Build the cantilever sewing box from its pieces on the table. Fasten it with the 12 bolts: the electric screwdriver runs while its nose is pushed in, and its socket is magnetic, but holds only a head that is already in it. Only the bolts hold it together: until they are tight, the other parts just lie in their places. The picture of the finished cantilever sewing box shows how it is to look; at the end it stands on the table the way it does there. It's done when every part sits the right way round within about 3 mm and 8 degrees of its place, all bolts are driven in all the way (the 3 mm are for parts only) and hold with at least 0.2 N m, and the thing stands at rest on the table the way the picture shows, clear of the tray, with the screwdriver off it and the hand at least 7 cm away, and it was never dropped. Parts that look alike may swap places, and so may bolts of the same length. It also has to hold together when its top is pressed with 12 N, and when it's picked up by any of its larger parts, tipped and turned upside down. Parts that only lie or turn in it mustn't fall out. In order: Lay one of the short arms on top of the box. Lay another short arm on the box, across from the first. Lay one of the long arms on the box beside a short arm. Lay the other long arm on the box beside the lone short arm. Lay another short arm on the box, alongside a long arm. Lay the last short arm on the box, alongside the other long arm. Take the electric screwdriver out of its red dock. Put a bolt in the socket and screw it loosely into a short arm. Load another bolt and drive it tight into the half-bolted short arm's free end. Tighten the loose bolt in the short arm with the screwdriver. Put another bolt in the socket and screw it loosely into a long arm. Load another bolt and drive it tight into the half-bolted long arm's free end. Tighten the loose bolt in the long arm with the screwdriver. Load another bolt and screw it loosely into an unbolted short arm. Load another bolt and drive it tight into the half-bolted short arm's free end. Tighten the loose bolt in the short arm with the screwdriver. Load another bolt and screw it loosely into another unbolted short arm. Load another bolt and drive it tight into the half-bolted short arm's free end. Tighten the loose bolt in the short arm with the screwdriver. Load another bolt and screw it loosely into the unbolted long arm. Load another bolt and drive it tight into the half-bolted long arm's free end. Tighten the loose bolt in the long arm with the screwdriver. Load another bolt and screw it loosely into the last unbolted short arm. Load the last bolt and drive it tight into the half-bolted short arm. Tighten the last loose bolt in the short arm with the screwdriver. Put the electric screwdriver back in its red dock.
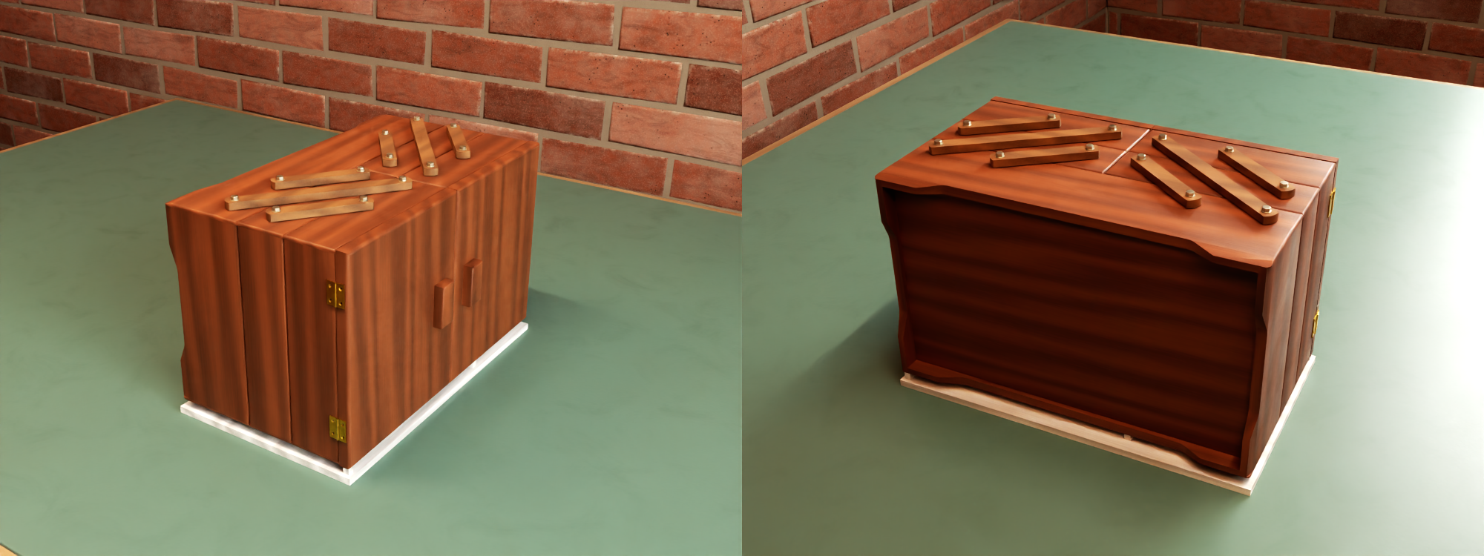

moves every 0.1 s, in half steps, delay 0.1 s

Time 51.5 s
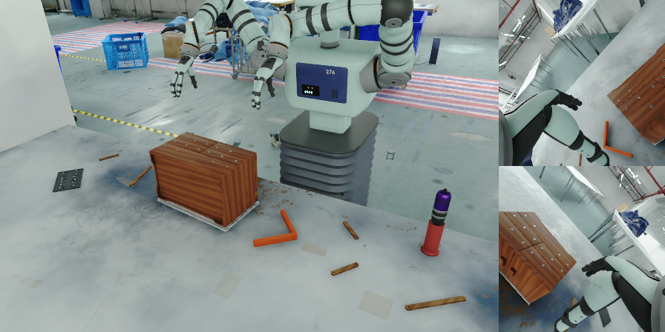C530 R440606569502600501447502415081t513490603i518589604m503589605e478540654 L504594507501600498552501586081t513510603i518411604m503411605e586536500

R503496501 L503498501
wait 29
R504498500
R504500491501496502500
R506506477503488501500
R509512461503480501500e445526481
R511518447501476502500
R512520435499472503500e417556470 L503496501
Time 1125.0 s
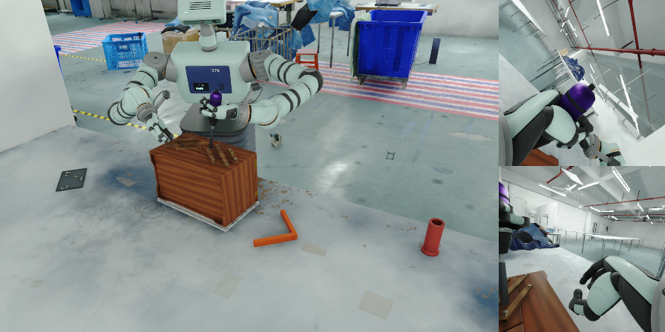C530 R434627509565572477492476403005t515527591i515552592m505536562e367634596 L458597517413474541544495590000t511463596i517474597m505463568e549605581

hold
hold
hold
hold
hold
hold
Li503517487
hold
hold
Li504519484
hold
hold
Li504518485
hold
hold
Li504517486
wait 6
Li503517487
hold
hold
Li504519484
hold
hold
Li504518485
hold
hold
Li504517486
hold
hold
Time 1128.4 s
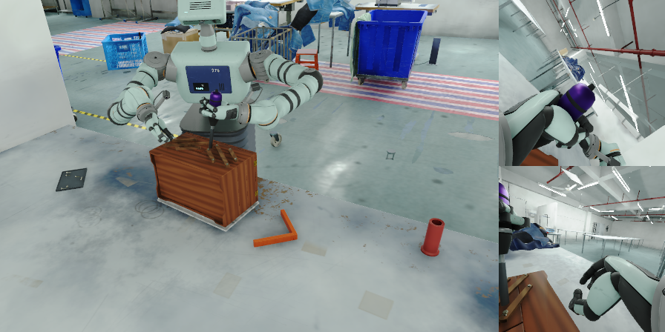C530 R434627509565572477492476403005t515527591i515552592m505536562e367634596 L458597517413473541544495590000t511463596i517474597m505463568e548605581

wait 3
L494496508
L493498510i503517487
L494500506500500500500
L496500504
L498502504i504519484
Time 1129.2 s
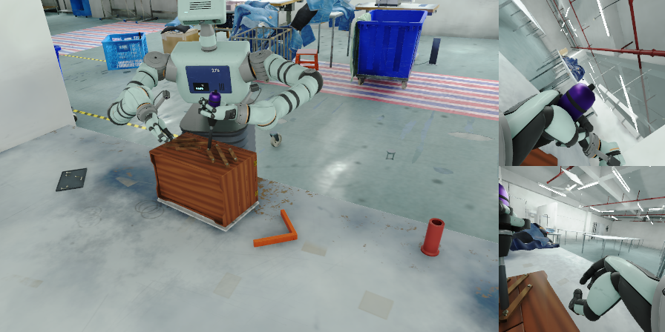C530 R434627509565572477492476403005t515527591i515552592m505536562e367634596 L457598518413473541544495590000t511463596i517473598m505463568e548606581

L500502504
L500502504
L498502504i504518485
hold
hold
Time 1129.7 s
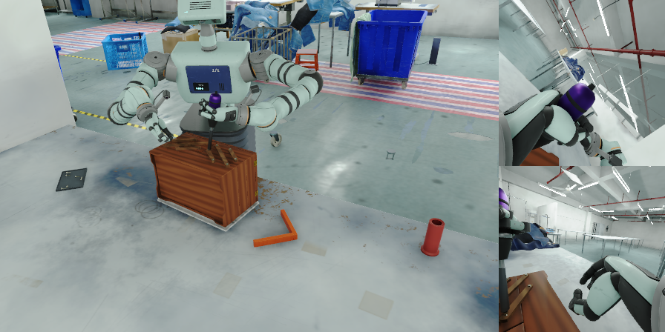C530 R434627509565572477492476403005t515527591i515552592m505536562e367634596 L458599518413473541544495590000t511463596i517474597m505463568e548606581

L494500504i504517486
L490500507
L490500509
L491498511
L492498506
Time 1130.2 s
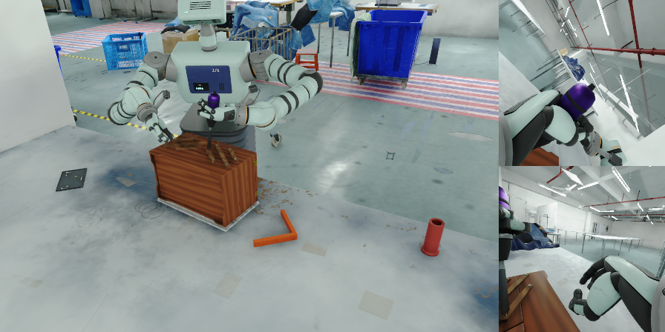C530 R434627509565572477492476403005t515527591i515552592m505536562e367634596 L456599519413474541544495590000t511463596i517474597m505463568e548606581

L494500504500500500500
L487500511495500490500
L477502515489500483500i503517487
L473502517487500479500
L475502517487500479500
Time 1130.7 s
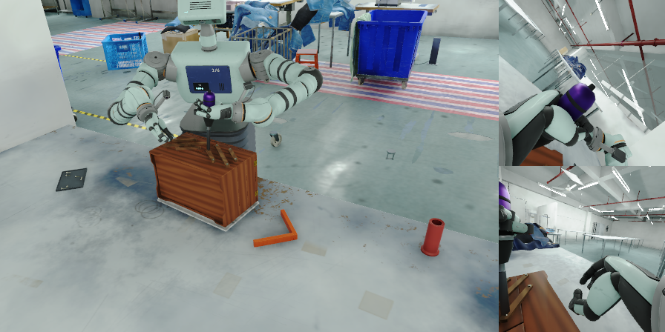C530 R434627509565572477492476403005t515527591i515552592m505536562e367634596 L452600521410487543543497590000t511463596i517473598m505463568e548602581

L485502511493500486500i504519485
Li504519484
hold
hold
Li504518485
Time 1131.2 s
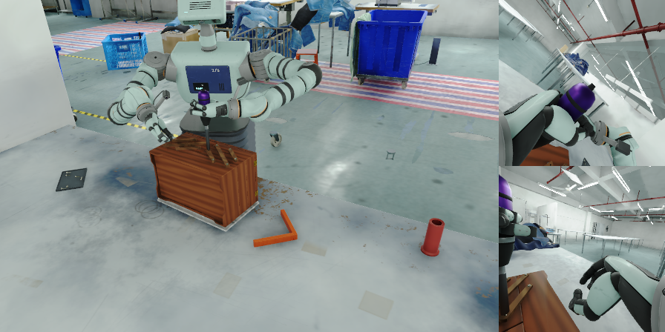C530 R434627509565572477492476403005t515527591i515552592m505536562e367634596 L450601523410494543543497590000t511463596i517474597m505463568e547599581

hold
Li504517486
hold
hold
hold
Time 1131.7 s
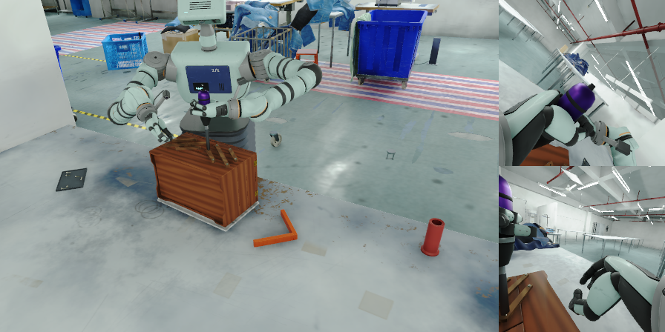C530 R434627509565572477492476403005t515527591i515552592m505536562e367634596 L450601523410494543543497590000t511463596i517474597m505463568e547599581

hold
hold
hold
hold
Li503517487
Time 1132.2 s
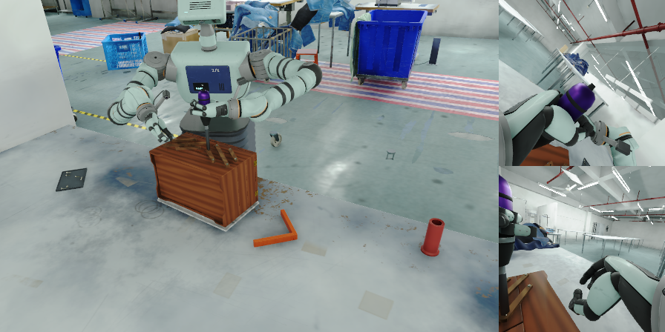C530 R434627509565572477492476403005t515527591i515552592m505536562e367634596 L450601523410494543543497590000t511463596i517474597m505463568e547599581

hold
hold
Li504519484
hold
Rt500499500
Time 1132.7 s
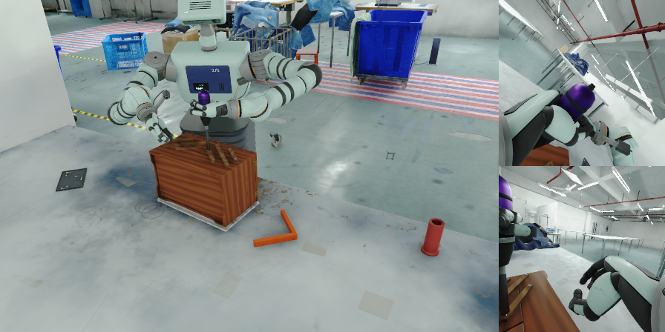C530 R434627509565572477492476403005t515527591i515552592m505536562e367634596 L450601523410494543543497590000t511463596i517473598m505463568e547599581

R492500508500504500500i500501500 Li504518485
R479506515502508500500 L500502502
R455516526506514502500 L500504502
R436526540508520502500 L500506502i504517486
R423530548508524502500 L500506502
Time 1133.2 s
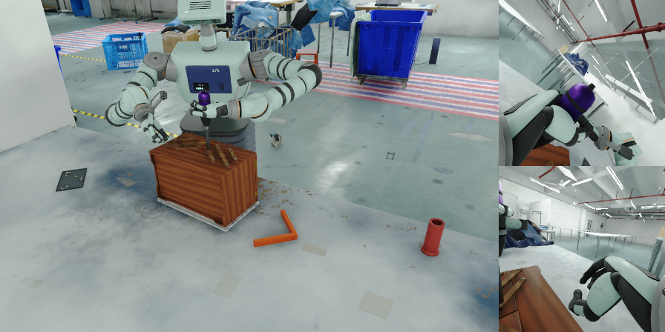C530 R425631515562574472482479404006t515526591i515553592m505536562e361638601 L450602523410494543543497590000t511463596i517474597m505463568e547600581

R417530551510528501500 L500504502
R415528551512528501500
R415528551512528503500 L502504500
R413530553512528503500
R413534553512528503500 L502504502i503517487
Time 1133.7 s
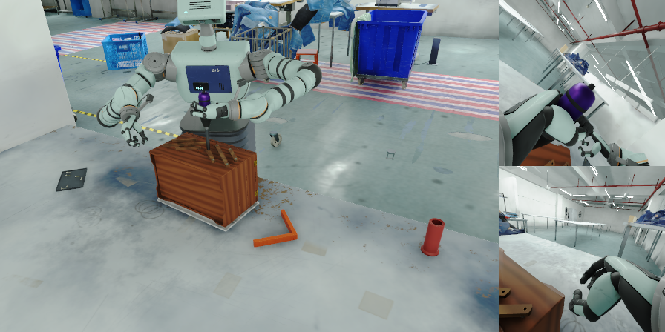C530 R401640529552578464457487411006t515526591i515553592m505536562e346645616 L450602523410495543543497590000t511463596i517474597m505463568e547600580

R415534551512528503500
R417532551512530503500
R419534550512530503500 L502504500i504519484
R419538550512528503500
R417538549512528503500e467496558 L500504500
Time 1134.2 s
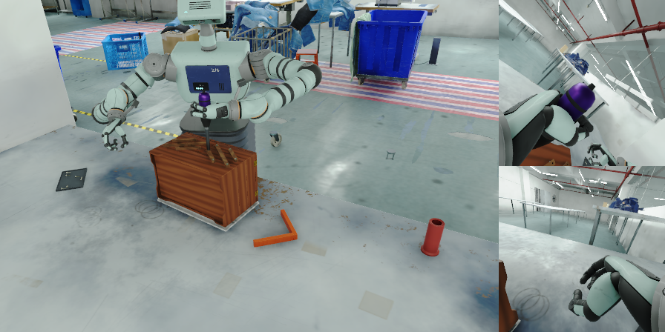C530 R378650542540582460435495424006t515526591i515553592m505536562e335647632 L450602523410495543543497590000t511463596i517473598m505463568e547600580

R418534546512530503500 Li504518485
R419534548512530503500 L502504500
R417534549512530503500
R415534549510530503500 Li504517486
R415534549510530503500 L502504500
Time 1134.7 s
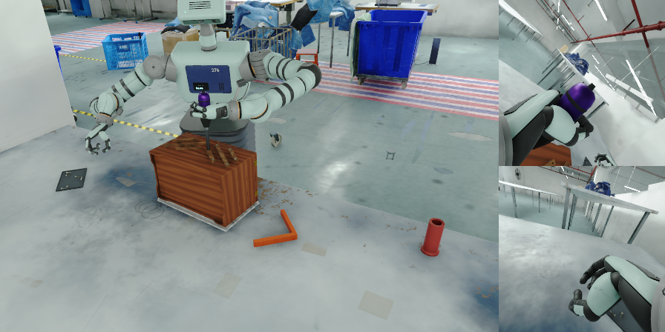C530 R354660556527587459416500445006t515526591i515553592m505536562e328645649 L450603523410495543543497590000t511463596i517474597m505463568e547600580

R417536551512528503500
R417538551512530503500
R419540548512530503500 L504504500
R418540546512530503500
R418542544512530503500e496492532 L502506500i503517487
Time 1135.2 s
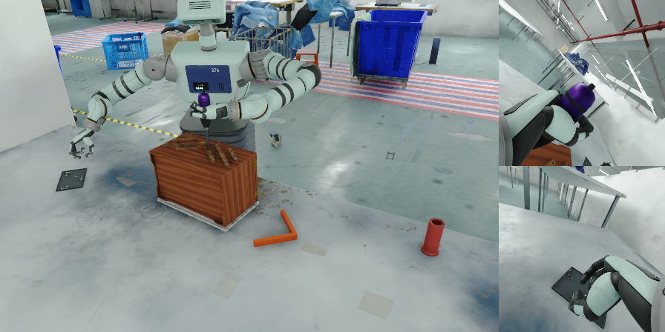C530 R331671569514592463405503470006t515526591i515553592m505536562e325643663 L450603523410495543543497590000t511463596i517474597m505463568e547600580

R420546544510530503500
R430546540510526503500
R444548531510524503500 Li504519484
R463540520506518502500
R481526513504510502500 L504506500
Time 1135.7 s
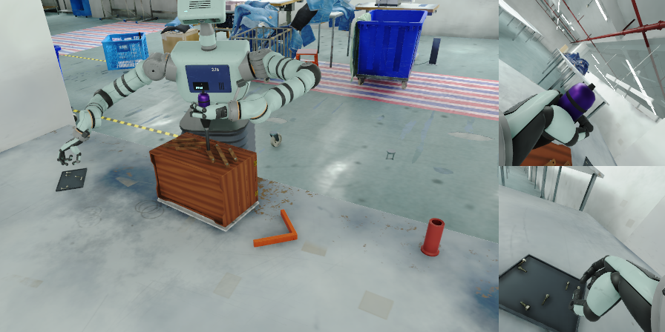C530 R313684578505595468400503492006t515526591i515553592m505536562e326644668 L449603523410495543543497590000t511463596i517473598m505463568e547600580

R492512506 Li504518485
R500502502
Li504517486
hold
hold
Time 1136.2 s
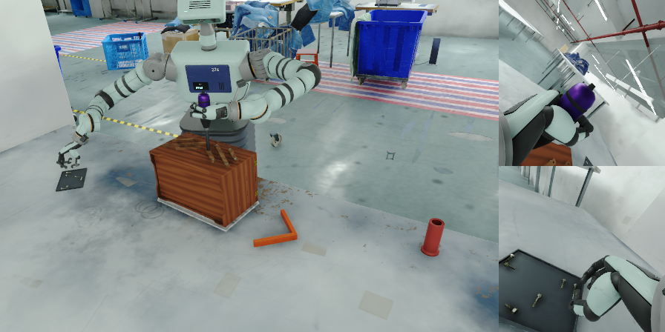C530 R312686579504595469400502494006t515526591i515553592m505536562e326645668 L449603523410496543543497590000t511463596i517474597m505463568e547600580

hold
hold
hold
hold
Li503517487
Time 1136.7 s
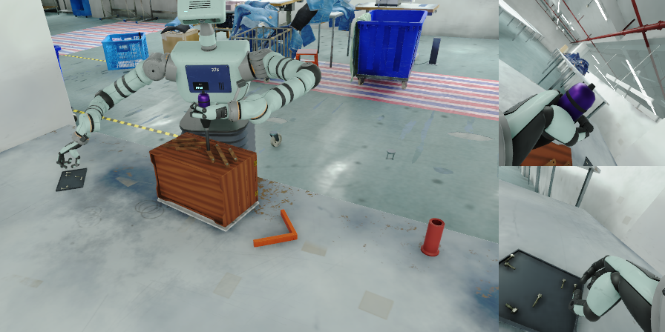C530 R312686579504595469400502494006t515526591i515553592m505536562e326645668 L449603523410495543543497590000t511463596i517474597m505463568e547600580

hold
L502502500
L502498500i504519485
L504492500i504519484
L506486500
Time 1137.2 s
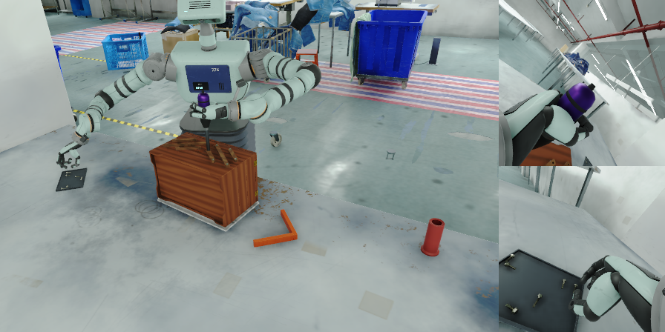C530 R312686579504595469400502494006t515526591i515553592m505536562e326645668 L449603523410495543543496590000t511463596i517473598m505463568e547600580

L504482500
L502476502i504518485
L502474504
L500482506
L500488504i504517486
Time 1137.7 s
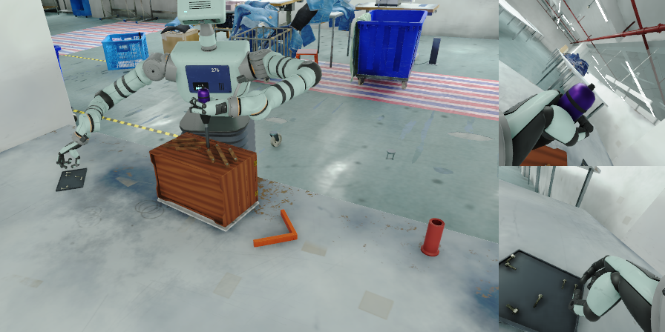C530 R312686579504595469400502494006t515526591i515553592m505536562e326645669 L450598522410493543543496590000t511463596i517474597m505463568e547598581

hold
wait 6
Li503517487
hold
hold
Li504519484
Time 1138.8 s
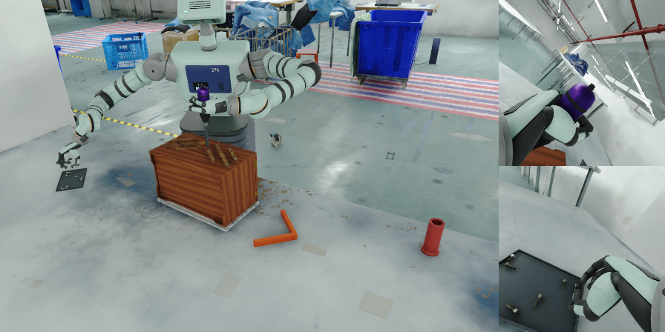C530 R312686579504595469400502494006t515526591i515553592m505536562e326645669 L449598522410493543543496590000t511463596i517473598m505463568e547598581

hold
hold
Li504518485
hold
hold
Li504517486
hold
hold
hold
hold
hold
Li503517487
hold
hold
Li504519484
hold
hold
Li504518485
hold
Li504517486
hold
hold
hold
hold
hold
hold
Li503517487
hold
hold
Li504519485
Li504519484
hold
hold
Li504518485
hold
Li504517486
hold
hold
hold
hold
hold
hold
Li503517487
hold
hold
Li504519484
hold
hold
Li504518485
hold
Li504517486
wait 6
Li503517487
hold
hold
Li504519485
R502500496 Li504519484
R503506488
R503512484
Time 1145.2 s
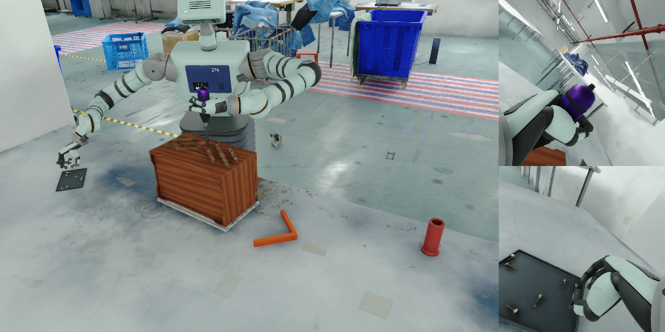C530 R312687578504595469400502494006t515526591i515553592m505536562e327646667 L449598522410493543543496590000t511463596i517473598m505463568e547598581

R505516482 Li504518485
R505516488
R504510492498496500500 Li504517486
R504504492498484500500 L502494504
R503498490500472500500
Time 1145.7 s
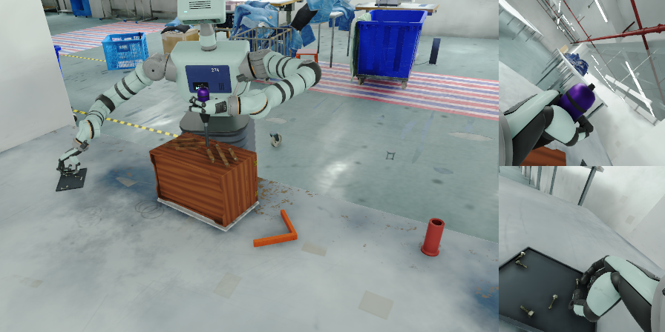C530 R313691573505595469400502491006t515527590i515553592m505536562e328647665 L449598522410493543543496590000t511463596i517474597m505463568e547598581

R505498490500468500500
R509498487500466500500i499500500
R511496489500464500500
R514496493500466498500t499499500e486474507
R514496497498468498500 Li503517487
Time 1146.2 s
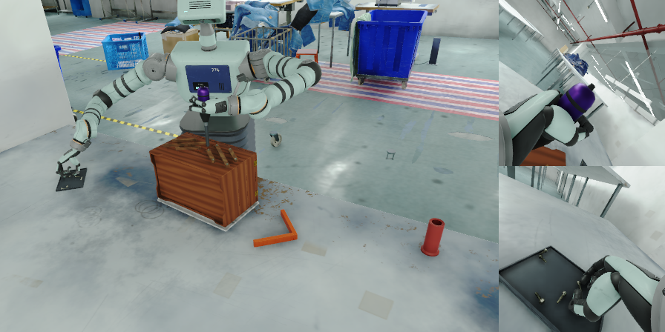C530 R315691570514595473408502460005t515527590i515553592m505536562e324641667 L450598522410493543543496590000t511463596i517474597m505463568e547598581

R514496499498470500500
R512496501500474500500t500498501
R512496503500480500500t500499501 Li504519484
R508494504500488500500
R504490504500494500500i500499500
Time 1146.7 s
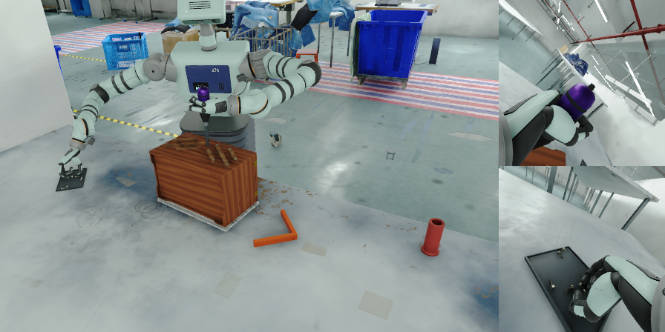C530 R319691570520595477420502440006t514526590i515553592m505536562e323637669 L450598522410493543543496590000t511463596i517473598m505463568e547598581

R498484506498502498500t501503499i501497499 Li504518485
R493478512496510498500t501508496i501492496m500500498
R489478519496516498500t501513494i502489494m500500497 Li504517486
R489482521496520498500t501511495
R493488514498514498500t500496502i499505503m500500502
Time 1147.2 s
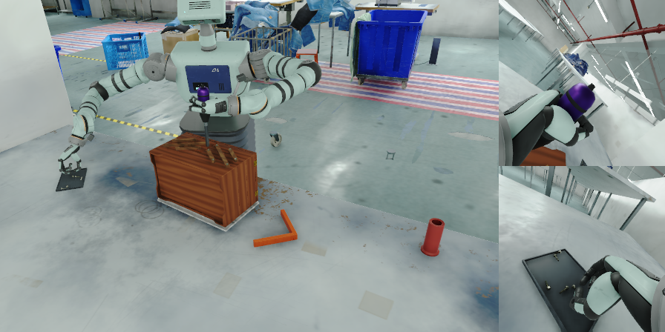C530 R317687573520594473416502446000t515534587i516545588m505536560e322635672 L449598522410493543543496590000t511463596i517474597m505463568e547598581

R496494506500506498500m500500502
hold
Rm500501501
hold
Li503517487
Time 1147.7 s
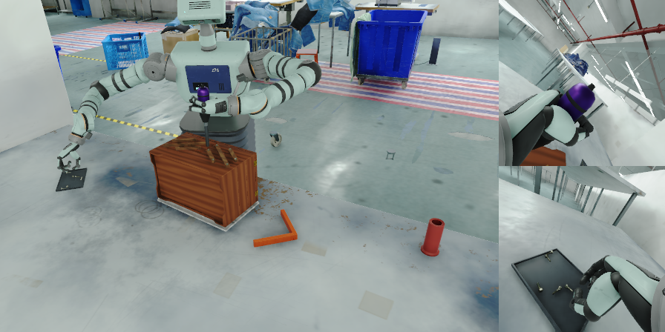C530 R316687574520594471414503450004t515528590i515551592m505537562e322635673 L449598522410493543543496590000t511463596i517473598m505463568e547598581

hold
hold
Li504519485
Li504519484
hold
hold
Li504518485
hold
Li504517486
hold
hold
hold
hold
hold
hold
Li503517487
hold
hold
Li504519484
hold
hold
Li504518485
hold
Li504517486
hold
hold
hold
hold
hold
hold
Li503517487
hold
hold
Li504519485
Li504519484
hold
hold
Li504518485
hold
Li504517486
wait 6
Li503517487
hold
hold
Li504519484
hold
hold
Li504518485
hold
Li504517486
hold
hold
hold
hold
hold
Li503517487
hold
hold
R504498500 Li504519484
R506502494500502500500
R507508490500504500500
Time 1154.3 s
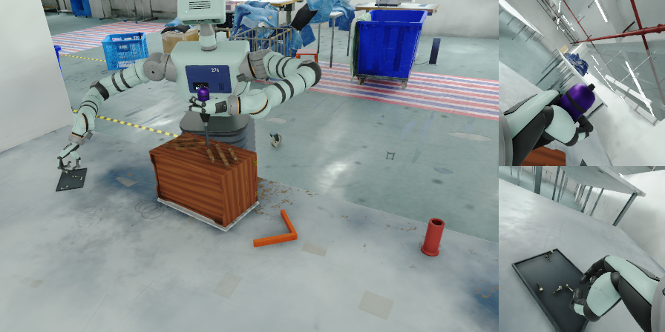C530 R316687573519594471414503450004t515528590i515551592m505537562e322636672 L449598522410493543543496590000t511463596i517473598m505463568e547598581

R507512490 Li504518485
R506512492
R502510498 Li504517486
R500508502
R502508504
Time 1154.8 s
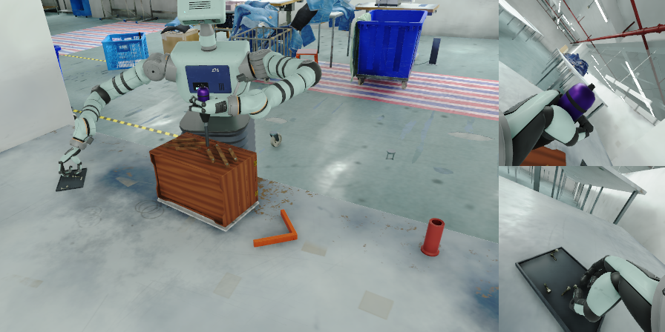C530 R317691571519594471413503451004t515528590i515551592m505537562e324640670 L449598522410493543543496590000t511463596i517474597m505463568e547598581

R502508502
R502508502500502500500
Rt500501501
Rt500504499i500497499m500500499 Li503517487
Rt500508498i501494498m500500497
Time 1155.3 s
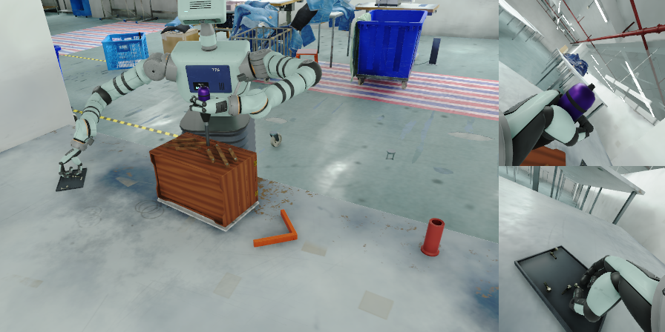C530 R317691571518594471412502452003t515529589i515551591m505537562e324640669 L450598522410493543543497590000t511463596i517474597m505463568e547598580

Rt500509497i501492497
Rm500500497 Li504519484
Rt500504499i501496499m500500497
hold
Rt500505499i501495499m500500497 Li504518485
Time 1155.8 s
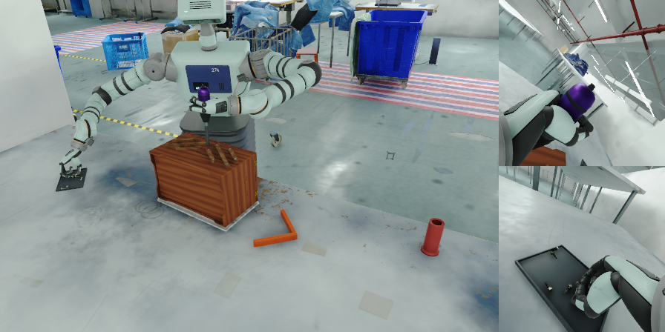C530 R317692571518594471412502452000t516535588i516547589m505537558e324641669 L450598522410493543543497590000t511463596i517474597m505463568e547598581

Rt500505498
Rm500500498 Li504517486
Rt500506498i500494498m500500498
Rm500500498
hold
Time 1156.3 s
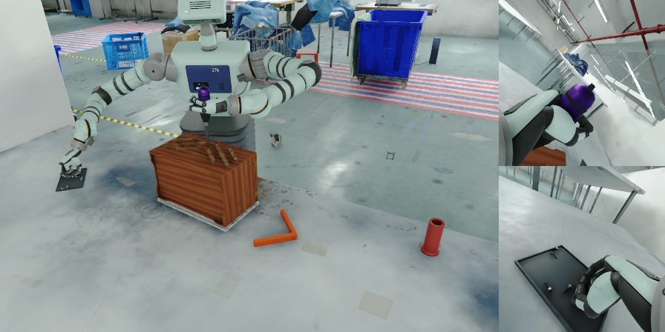C530 R317692571518594471412502452000t515535588i516546590m505537555e324640669 L450598522410493543543497590000t511463596i517474597m505463568e547598581

Rm500501498
hold
Rt501507496i502493496 Li503517487
R502502502t501508496i502492496
R502496502t501510495i502491495
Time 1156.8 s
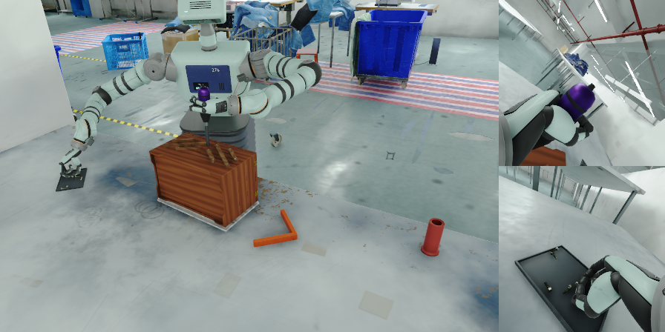C530 R317692571518594471412502452000t516535588i518546590m505538552e324640669 L450598522410493543543497590000t511463596i517473598m505463568e547598581

R500492502 Li504519485
R500486502 Li504519484
R502484504
R502486504
R500490502 Li504518485
